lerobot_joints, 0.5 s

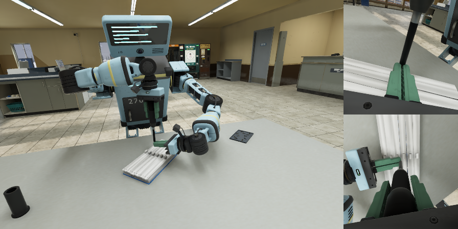R joints 130 13 -84 94 -80 97 118, 467 1 234, -1 1 -100, -58 -82 0, 34. L joints 97 22 -87 63 -27 85 -103, 474 10 93, -63 -75 -19, -77 64 0, 2. Torso joints 367. Base. Camera 1173 -84 474, -92 23 -32, 25 97 -4
{"right_j1.pos": 129.5, "right_j2.pos": 12.7, "right_j3.pos": -83.7, "right_j4.pos": 93.8, "right_j5.pos": -79.8, "right_j6.pos": 97.4, "right_j7.pos": 117.8, "right_grip.pos": 31, "left_j1.pos": 97.2, "left_j2.pos": 21.5, "left_j3.pos": -86.5, "left_j4.pos": 62.9, "left_j5.pos": -27.2, "left_j6.pos": 84.6, "left_j7.pos": -103.2, "left_grip.pos": 2, "t1.pos": 366.9, "forward.pos": 0.0, "left.pos": 0.0, "turn_left.pos": 0.0}

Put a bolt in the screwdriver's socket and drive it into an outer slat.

{"right_j1.pos": 129.3, "right_j2.pos": 12.9, "right_j3.pos": -83.8, "right_j4.pos": 94.1, "right_j5.pos": -80.1, "right_j6.pos": 97.1, "right_j7.pos": 117.9, "right_grip.pos": 0, "left_j1.pos": 97.0, "left_j2.pos": 21.4, "left_j3.pos": -86.4, "left_j4.pos": 62.7, "left_j5.pos": -26.9, "left_j6.pos": 84.9, "left_j7.pos": -103.3, "left_grip.pos": 15, "t1.pos": 367.0, "forward.pos": 0.0, "left.pos": 0.0, "turn_left.pos": 0.0}
